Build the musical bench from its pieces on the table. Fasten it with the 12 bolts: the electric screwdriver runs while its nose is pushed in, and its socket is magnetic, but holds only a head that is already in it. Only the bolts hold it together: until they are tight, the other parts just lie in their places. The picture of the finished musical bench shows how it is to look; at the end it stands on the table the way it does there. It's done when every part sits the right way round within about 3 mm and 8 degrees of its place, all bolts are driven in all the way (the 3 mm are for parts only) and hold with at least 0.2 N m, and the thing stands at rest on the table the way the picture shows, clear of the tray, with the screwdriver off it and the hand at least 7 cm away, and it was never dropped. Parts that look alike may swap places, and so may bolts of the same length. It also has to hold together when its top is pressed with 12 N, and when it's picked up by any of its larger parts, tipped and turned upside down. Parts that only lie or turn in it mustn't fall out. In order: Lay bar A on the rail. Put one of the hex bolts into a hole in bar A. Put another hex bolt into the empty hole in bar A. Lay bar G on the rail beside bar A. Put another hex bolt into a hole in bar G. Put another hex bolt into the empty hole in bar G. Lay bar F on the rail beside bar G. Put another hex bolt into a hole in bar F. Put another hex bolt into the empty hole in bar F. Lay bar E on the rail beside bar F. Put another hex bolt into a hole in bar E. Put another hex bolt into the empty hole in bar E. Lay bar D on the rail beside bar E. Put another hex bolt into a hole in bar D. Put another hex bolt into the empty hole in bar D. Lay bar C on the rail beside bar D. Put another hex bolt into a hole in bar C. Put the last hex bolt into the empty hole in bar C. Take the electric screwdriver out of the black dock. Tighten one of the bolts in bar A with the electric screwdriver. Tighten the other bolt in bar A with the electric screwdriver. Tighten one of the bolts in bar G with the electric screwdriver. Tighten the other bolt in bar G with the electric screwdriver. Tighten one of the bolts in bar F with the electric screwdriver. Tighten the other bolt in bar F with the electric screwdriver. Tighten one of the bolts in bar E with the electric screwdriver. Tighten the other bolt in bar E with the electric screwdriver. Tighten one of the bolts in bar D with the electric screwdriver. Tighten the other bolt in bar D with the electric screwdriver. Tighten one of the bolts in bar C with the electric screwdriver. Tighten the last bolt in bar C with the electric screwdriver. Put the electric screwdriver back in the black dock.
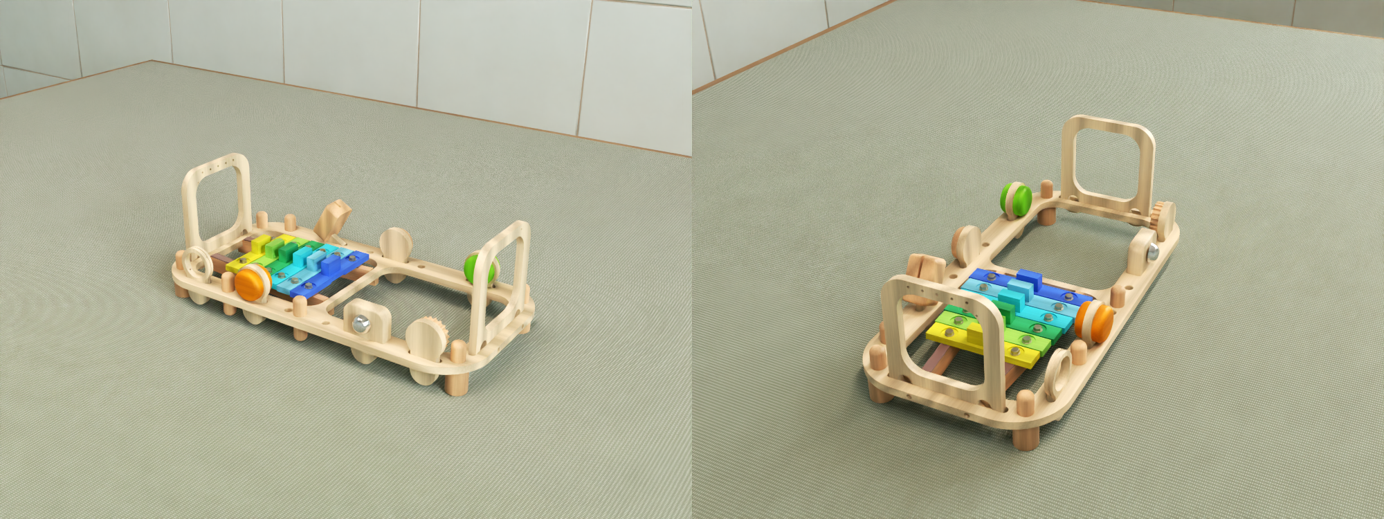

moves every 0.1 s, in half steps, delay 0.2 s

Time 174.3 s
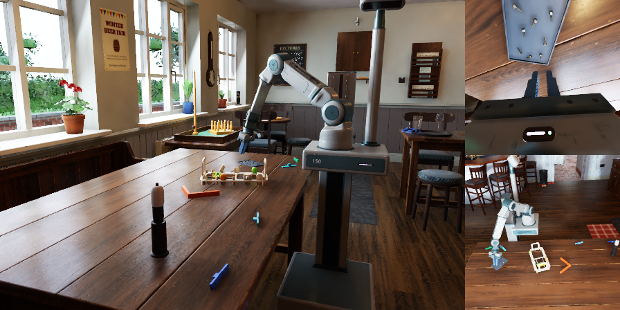C510 R514594755474594520438499421014e558469695

hold
hold
R500498500500500500500
hold
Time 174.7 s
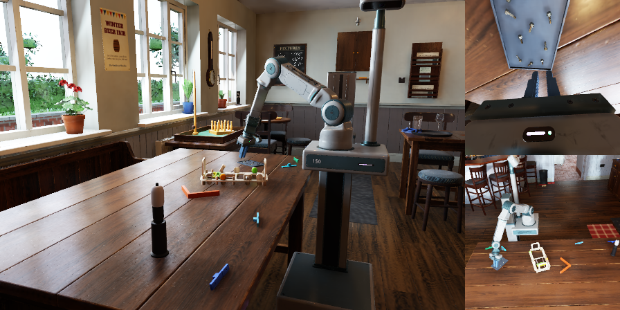C510 R514598756475594522432499426014e556472695

hold
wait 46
Re510498508
Re519496518
R502500501e524496522
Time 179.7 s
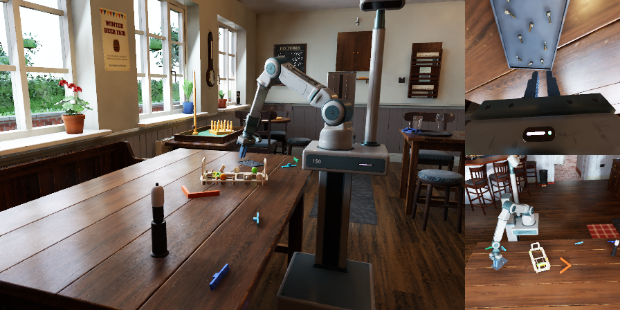C510 R514598756475594522432499427014e556472695

Re522496521
Re521498519
Re519498518
Re520500516
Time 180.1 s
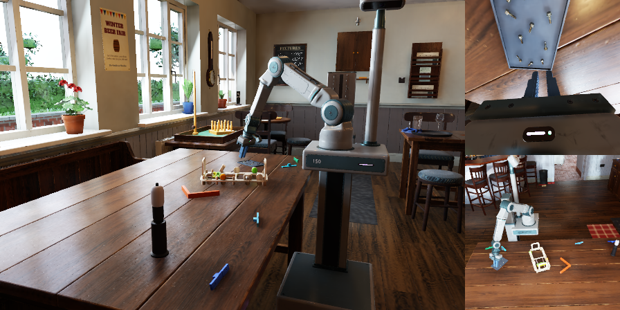C510 R514598756475594522432499427014e561471700

Re518500515
R500500500502500501500
R501500498505500504500e516496513
R503502497509500510500
